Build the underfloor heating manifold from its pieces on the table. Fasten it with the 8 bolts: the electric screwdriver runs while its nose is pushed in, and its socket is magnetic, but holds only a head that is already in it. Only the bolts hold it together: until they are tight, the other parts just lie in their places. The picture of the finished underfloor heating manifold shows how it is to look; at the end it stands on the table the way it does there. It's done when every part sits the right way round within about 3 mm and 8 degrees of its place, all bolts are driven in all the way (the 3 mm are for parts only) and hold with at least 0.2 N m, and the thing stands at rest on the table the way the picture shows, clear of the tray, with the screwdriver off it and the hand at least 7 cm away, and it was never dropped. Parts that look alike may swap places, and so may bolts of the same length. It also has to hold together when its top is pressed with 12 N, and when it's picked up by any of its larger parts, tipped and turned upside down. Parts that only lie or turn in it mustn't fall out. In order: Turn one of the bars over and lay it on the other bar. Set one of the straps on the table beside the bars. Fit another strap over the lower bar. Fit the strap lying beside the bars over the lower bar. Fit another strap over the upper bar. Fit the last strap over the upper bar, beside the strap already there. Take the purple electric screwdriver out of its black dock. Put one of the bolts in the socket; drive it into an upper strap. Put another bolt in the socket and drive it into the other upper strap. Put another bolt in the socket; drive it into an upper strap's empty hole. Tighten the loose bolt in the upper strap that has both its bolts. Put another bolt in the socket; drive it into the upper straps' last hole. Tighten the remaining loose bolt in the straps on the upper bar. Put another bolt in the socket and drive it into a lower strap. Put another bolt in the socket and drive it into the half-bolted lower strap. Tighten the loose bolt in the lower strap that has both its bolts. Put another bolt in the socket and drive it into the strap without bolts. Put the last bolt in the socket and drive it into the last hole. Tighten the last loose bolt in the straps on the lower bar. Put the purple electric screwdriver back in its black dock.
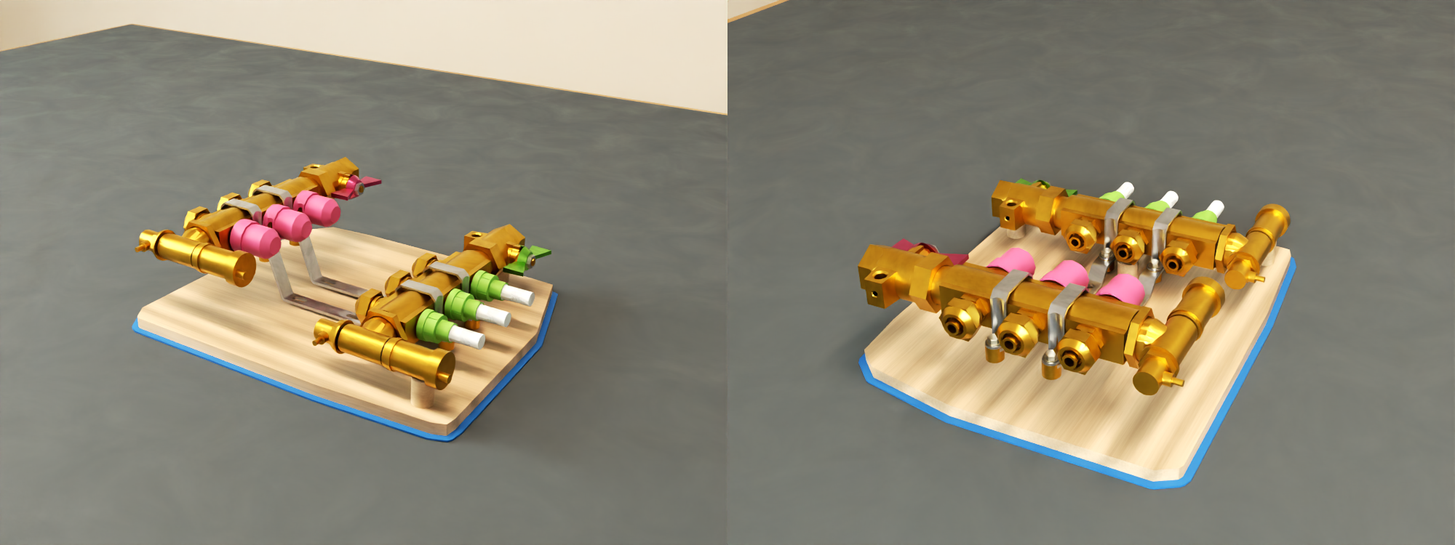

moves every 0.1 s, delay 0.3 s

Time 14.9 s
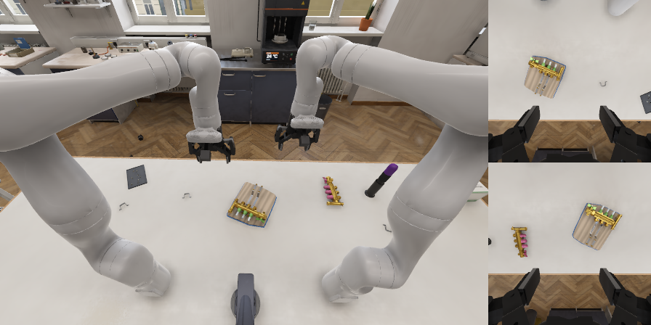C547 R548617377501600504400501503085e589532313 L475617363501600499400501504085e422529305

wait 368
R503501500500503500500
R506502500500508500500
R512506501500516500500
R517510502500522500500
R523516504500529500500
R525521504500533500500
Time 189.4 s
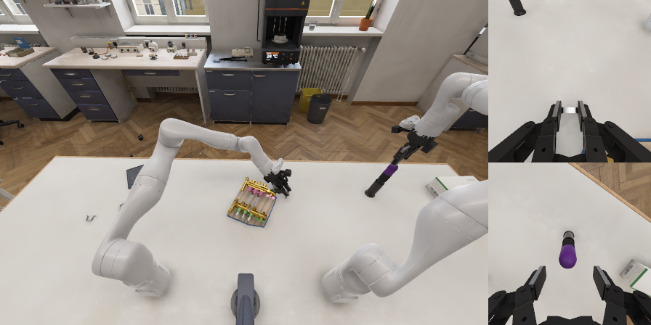C547 R662642387501600496588501547071e638548314 L555694384565570469455501411025e433609392

L461480485
L456486482
L455491481
L454495480
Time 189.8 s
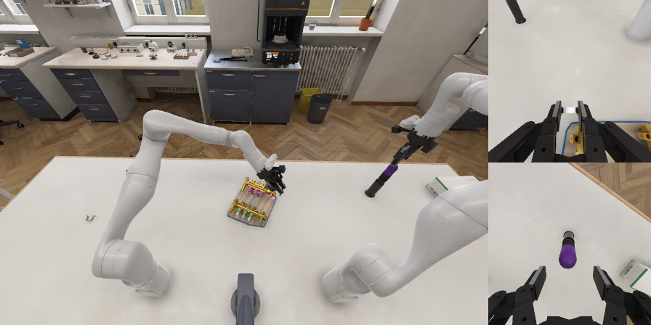C547 R662642387501600496588501547071e638548314 L544684380564570469455502411025e424599390

L454496481499500500500
L454501480499500501500
L455504480
L460507482
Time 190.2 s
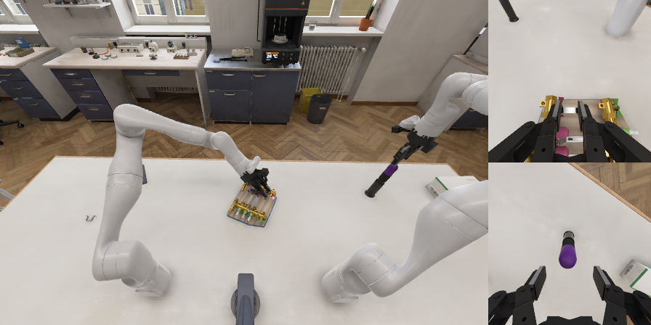C547 R662642387501600496588501547071e638548314 L524680373565570469455502411025e405591386

L465509487
L475509490
L485507495
L494505497
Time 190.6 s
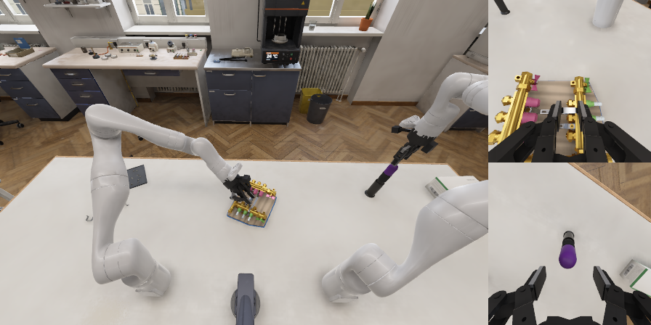C547 R662642387501600496588501547071e638548314 L506682365564570469455502411025e388588380

hold
L500501500
hold
hold
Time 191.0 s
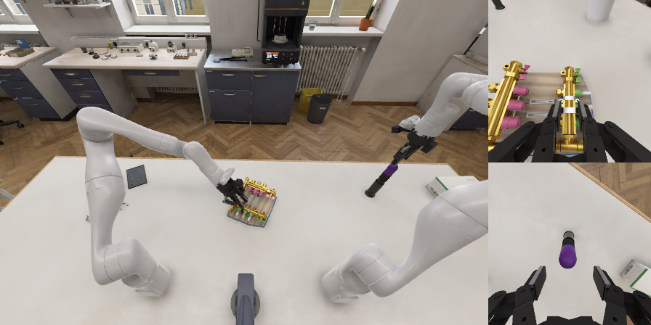C547 R662642387501600496588501547071e638548314 L500685363564570469455501411025e381590378

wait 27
L499502501
L499504501500500501500
L500506501
L501507501
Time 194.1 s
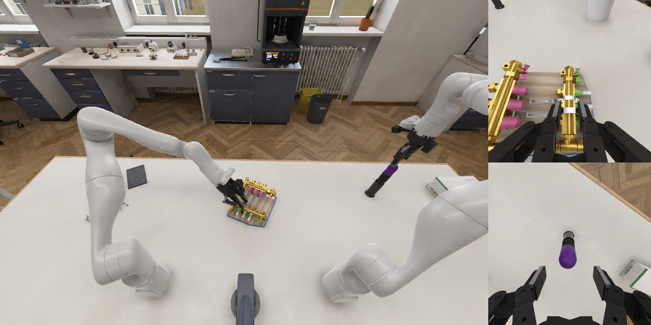C547 R662642387501600496588501547071e638548314 L500685363564570469455501411025e381590378

L500509501
L500509501
L499510500
L500509499501499500500
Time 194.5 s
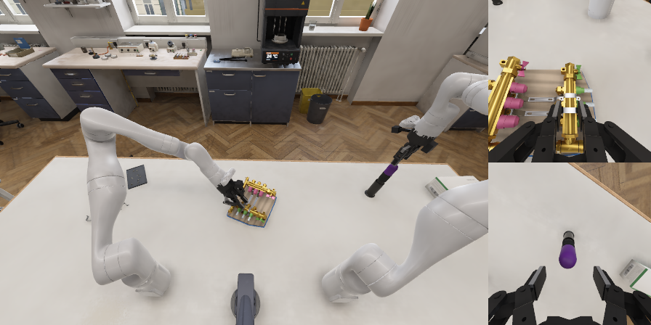C547 R662642387501600496588501547071e638548314 L500688363563571469455501411025e382591379

L500506499
L500505500
L500504500
hold
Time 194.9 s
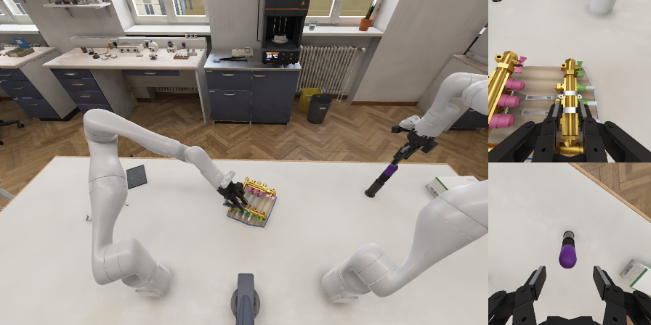C547 R662642387501600496588501547071e638548314 L500691363564571470456502410025e382593380

hold
hold
hold
hold
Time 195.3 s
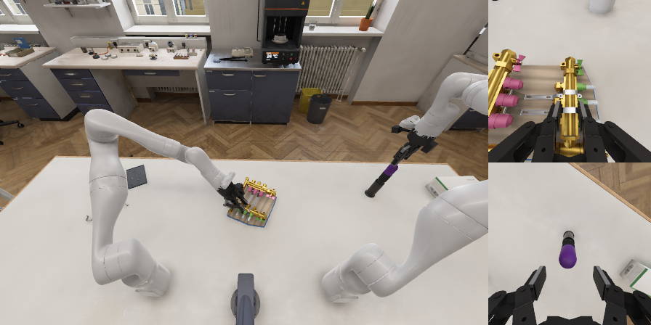C547 R662642387501600496588501547071e638548314 L500692363564571470456501410025e383593381

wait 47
L500501500500500500515
hold
hold
hold
L500499500
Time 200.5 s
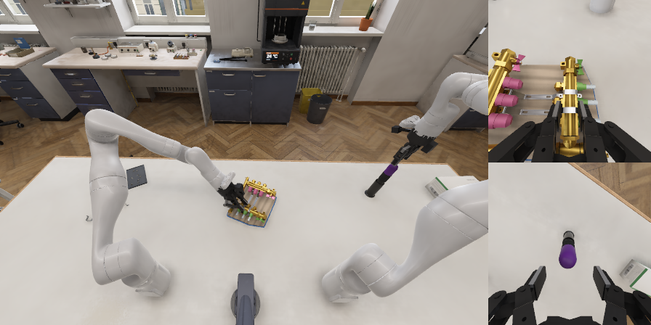C547 R662642387501600496588501547071e638548314 L500692363564571470456501410033e383593381

L500497500
L500495500
L497490500499499501500
L492485501497498502504
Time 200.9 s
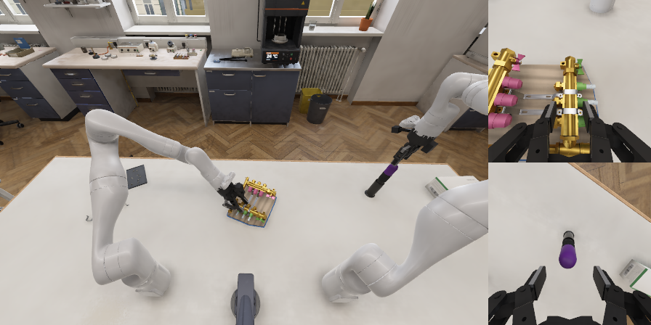C547 R662642387501600496588501547071e638548314 L500692363564571470456501410041e383593381

L482482501494494504500
L472482501490490506500
L462486500487486508500
L454490500484483510500
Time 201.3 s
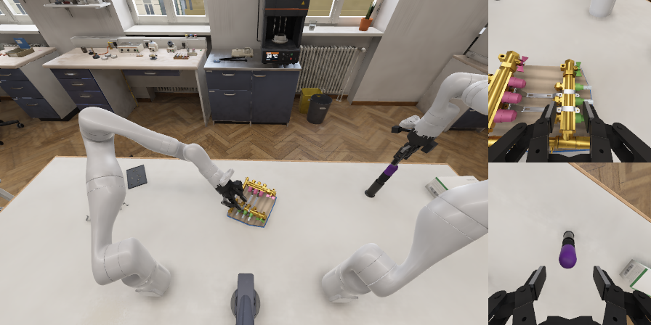C547 R662642387501600496588501547071e638548314 L498687363563571469458498409041e381590379

L451494500483481511500
L451497502482481511500
L450500503482481511500
L449501505483481511500
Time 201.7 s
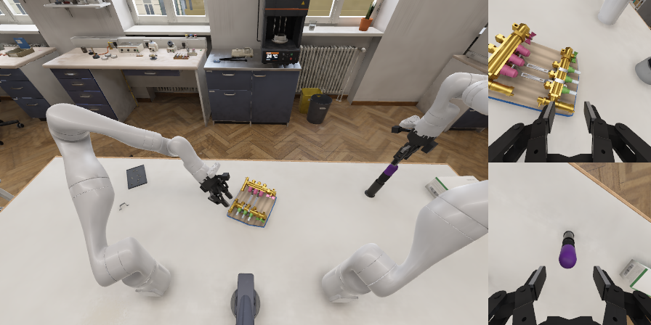C547 R662642387501600496588501547071e638548314 L480682364560573469481475405045e371581368

L449501504483481512500
L449501503483481512500
L449501502484481512500e493488480
L449502502484481512500
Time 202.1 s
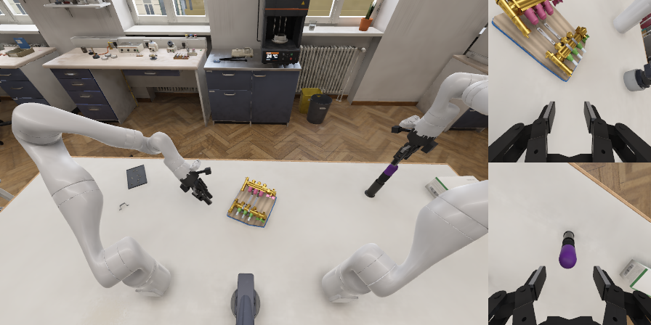C547 R662642387501600496588501547071e638548314 L459681365558575467514451414045e363574357

L449502502484480513500
L448503503485480513500
L448503504485481513500
L448502503485480513500
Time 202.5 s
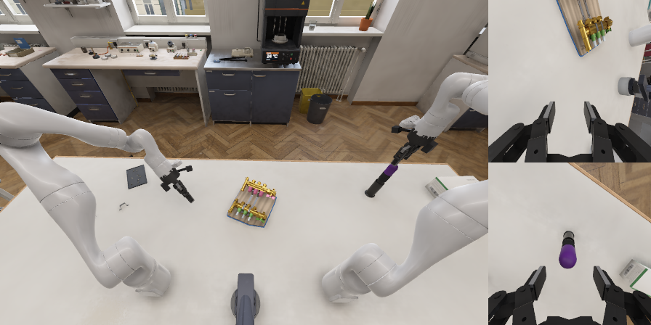C547 R662642387501600496588501547071e638548314 L437681366554577466546439436045e359568348

L449502503485480513500
L450504504485480513500
L450505504486481513500e498503502
L449505502486481513500
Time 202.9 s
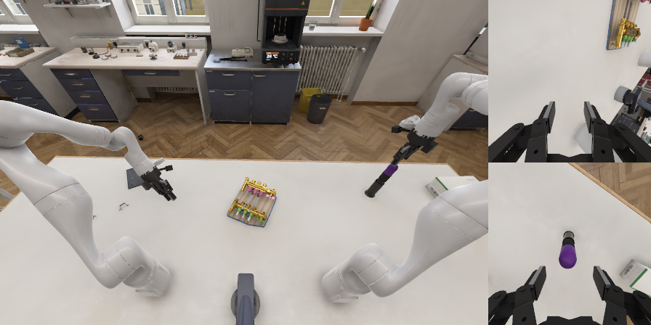C547 R662642387501600496588501547071e638548314 L415682367550579464573439468045e360564343

L449505501486480513500
L450506503486479514500
L450507503487479514500
L450508503487480514500
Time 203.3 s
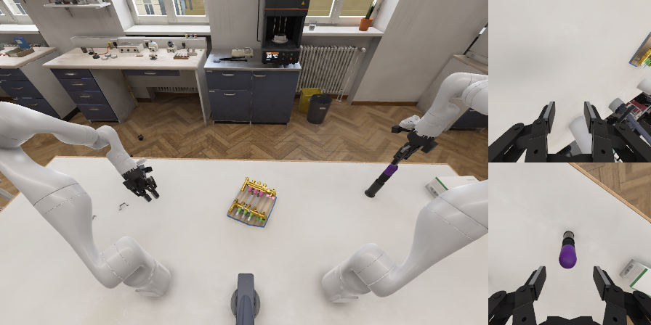C547 R662642387501600496588501547071e638548314 L393683369546580462587451504045e359565343

L450510503487480514500
L452511503487480513500
L456512502489482512500
L462514502491485511500e491520510
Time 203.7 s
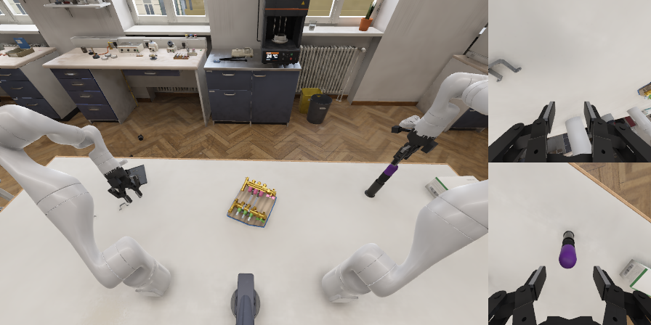C547 R662642387501600496588501547071e638548314 L372686370542582461588474540045e358568346

L473513503494490508500
L483509501496494505500
L492505501498497503500
hold
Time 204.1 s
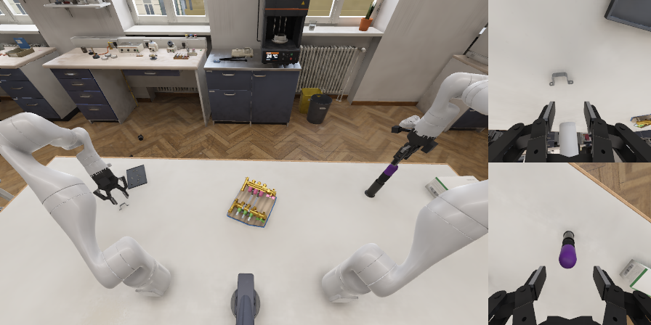C547 R662642387501600496588501547071e638548314 L354691371539582459577496564045e354576351

hold
hold
hold
hold
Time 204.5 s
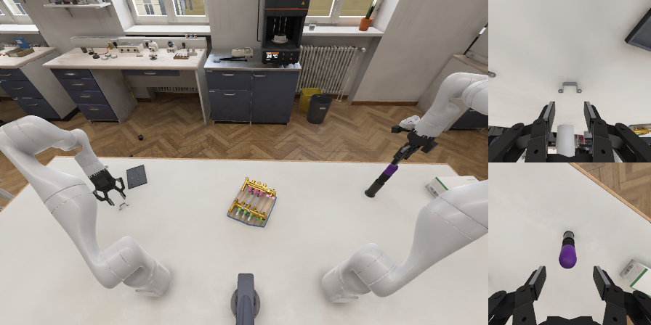C547 R662642387501600496588501547071e638548314 L351693371538582458574500567045e353580353

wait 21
L500502500
L500505501
L500509500
L500512500
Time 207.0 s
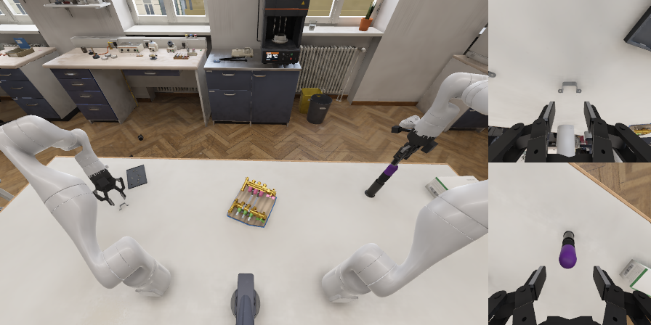C547 R662642387501600496588501547071e638548314 L351693372538583458574500567045e353580353

L500513500
L501512500
L500508500
L500505500
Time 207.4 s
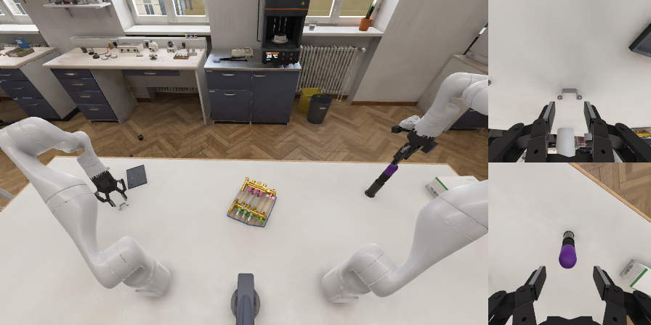C547 R662642387501600496588501547071e638548314 L351697372538583458574500567045e353582354

L500503500
hold
L500500500500499500460
L500500500500499500460
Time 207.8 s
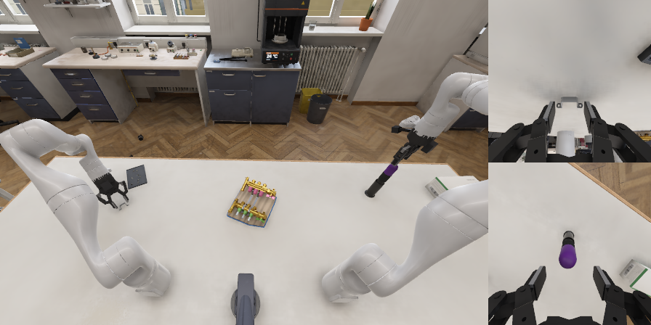C547 R662642387501600496588501547071e638548314 L351700372538583458574500567045e352584355

L500500500500500500460
L500500500500500500490
L500500500500500500490
L500500500500500500490
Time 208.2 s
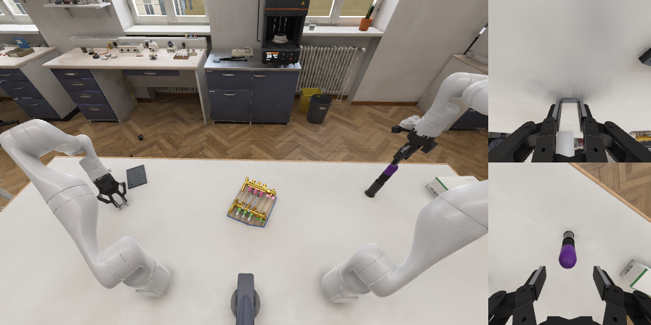C547 R662642387501600496588501547071e638548314 L351700372538583458574500568026e352584355

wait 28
L500499500
L501497500
L505492500501503498500
L511487501503506496500
L520484503506511492500
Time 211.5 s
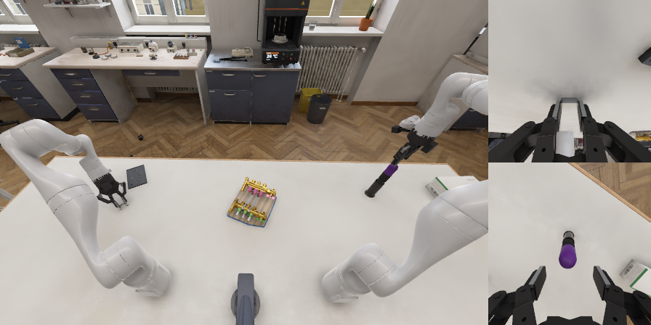C547 R662642387501600496588501547071e638548314 L351700372538583458574500567025e352584355

L530483505509516488500
L542486505512521484500
L549489507514524481500
L551492507515525480500
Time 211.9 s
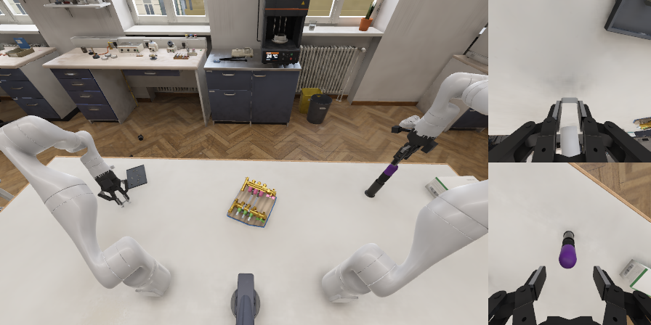C547 R662642387501600496588501547071e638548314 L357694373540582459581489557025e353580353

L551494506516524481500e495500494
L550496506517524481500
L550498506518524480500
L551498506518524480500
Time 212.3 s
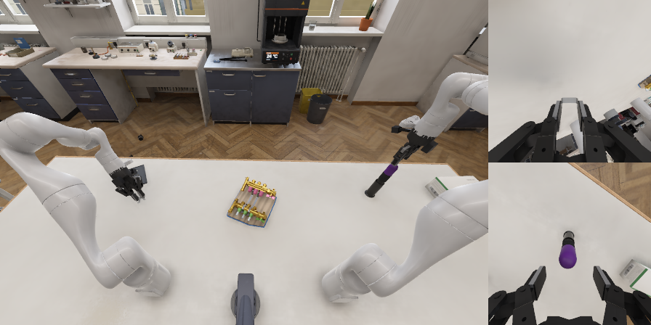C547 R662642387501600496588501547071e638548314 L378690375547578459588457520025e354577351

L552498506519524480500
L554499506519524480500
L554499505520523480500
L554500505521522481500e491521506
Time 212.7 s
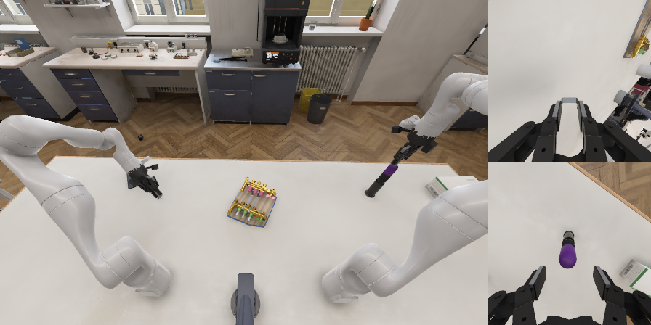C547 R662642387501600496588501547071e638548314 L400689377554574461571435475025e352578350

L552501505522522481500
L551503506522521481500
L551505507522521481500
L550506507522521481500
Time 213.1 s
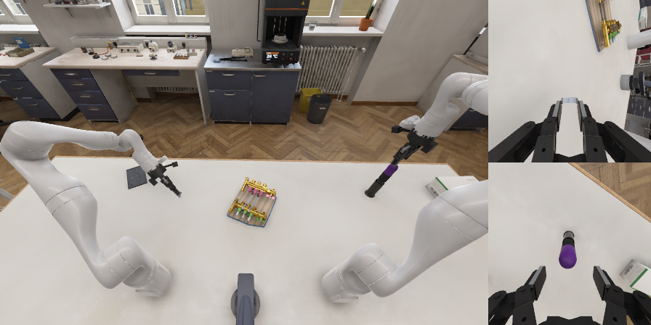C547 R662642387501600496588501547071e638548314 L423689380561569462536433435025e349585353

L550506507522520481500
L550507508523519482500
L551509508523518482500
L546512507521516484500
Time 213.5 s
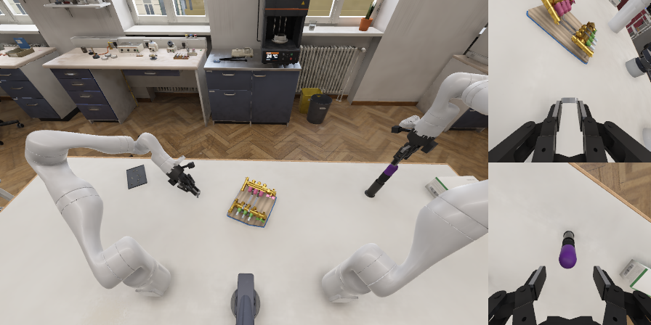C547 R662642387501600496588501547071e638548314 L445691382568563462493454411025e348598360

L538514506518513487500
L526514504512508491500
L515513502507504495500
L506509501503502498500
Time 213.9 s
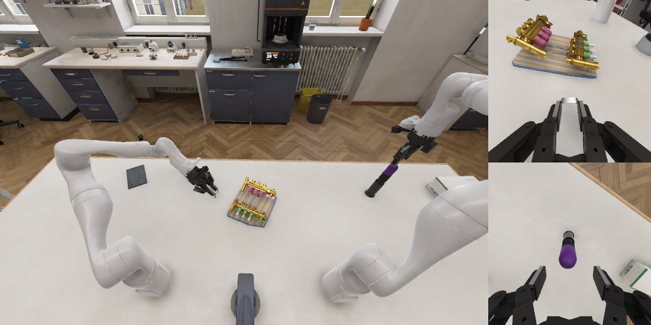C547 R662642387501600496588501547071e638548314 L465696385573557463461489408025e351615369

L502505500501501500515
L500502500500500500511
hold
hold
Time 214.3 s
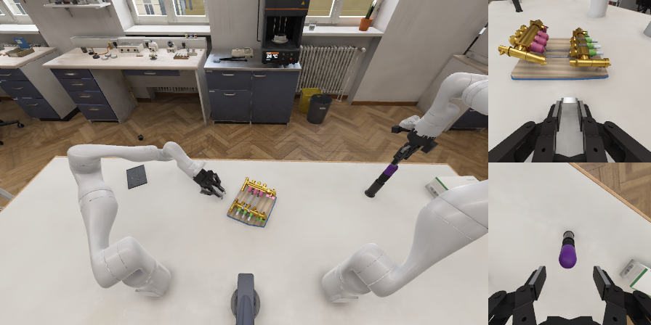C547 R662642387501600496588501547071e638548314 L471700386575555463455501411025e354624372

hold
L500500499501500501500
L501499498502500503500
L503497498502500505500
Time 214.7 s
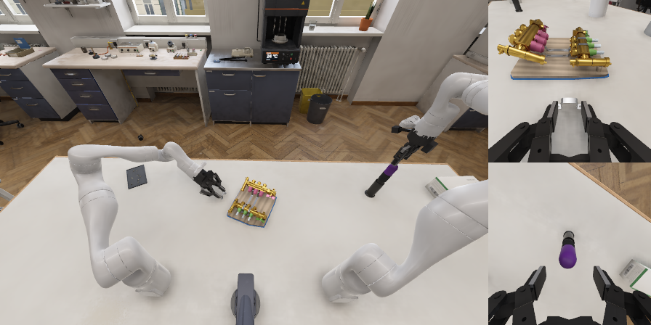C547 R662642387501600496588501547071e638548314 L471700386575555463455501411036e354625373

L504495498503500506500
L504495498504500508500
L504495498505500508500
L503495498504500506500
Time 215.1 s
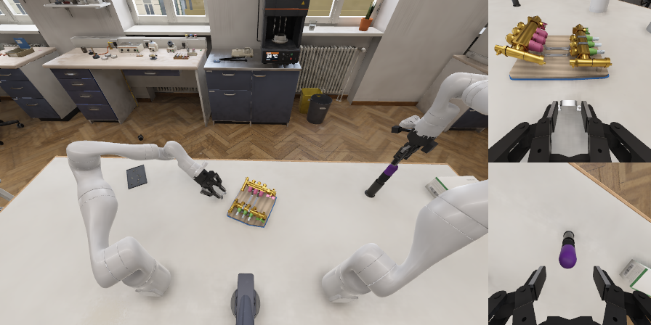C547 R662642387501600496588501547071e638548314 L472700386572560465455501411036e355620373

L502497499502500505487
L501498499501500503500
hold
hold
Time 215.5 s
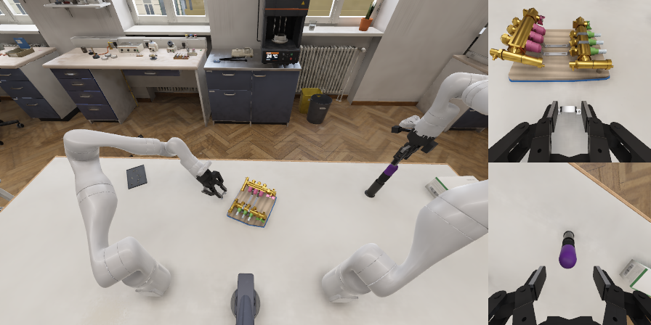C547 R662642387501600496588501547071e638548314 L474698385565569468455502411036e360608374

hold
L500500500500500500497
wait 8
L500499500
L501497500
L502490500
L503483499
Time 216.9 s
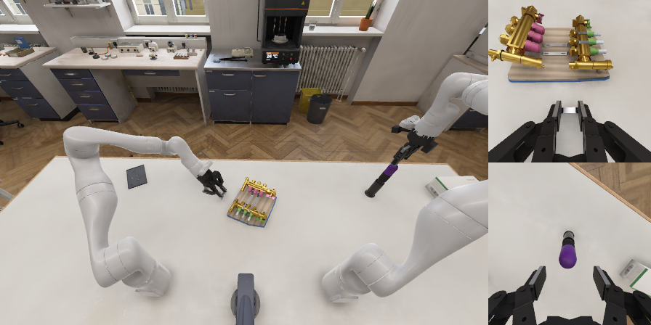C547 R662642387501600496588501547071e638548314 L474697384564570469455501411025e362605374

L506474499501500499500
L511467499502500499500e502482494
L519464498504500498500
L528465498506501497500
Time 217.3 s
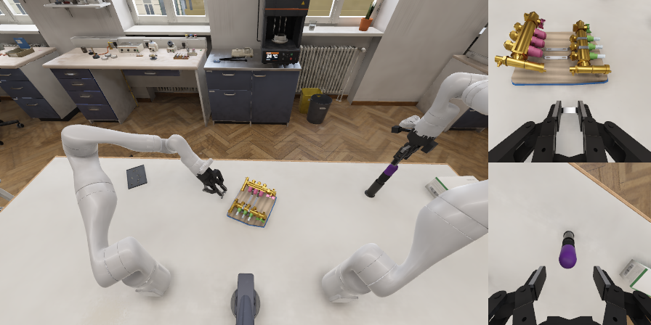C547 R662642387501600496588501547071e638548314 L474693384564570469455501411025e362602374

L536470497507501496500
L541476497508500495500
L544485498509500495500
L546491499510500495500
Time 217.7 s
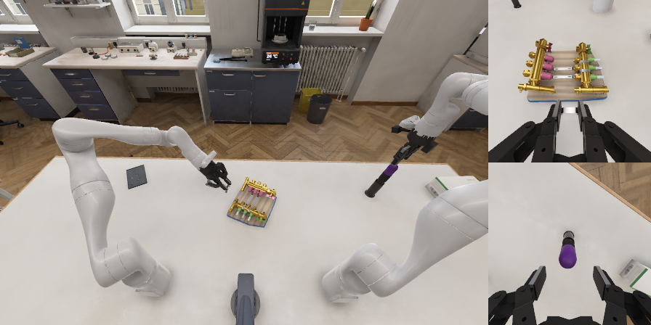C547 R662642387501600496588501547071e638548314 L482679384566570473455508411025e365594372

L546501500509500495500
L543509502509500495500
L536516502507500496500
L527519502506500497500
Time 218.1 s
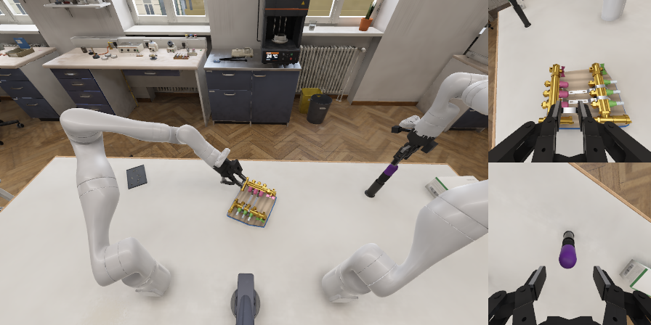C547 R662642387501600496588501547071e638548314 L501671383570568481455522413025e375587375

L517517503
L509513502502499499500
L502508502
hold
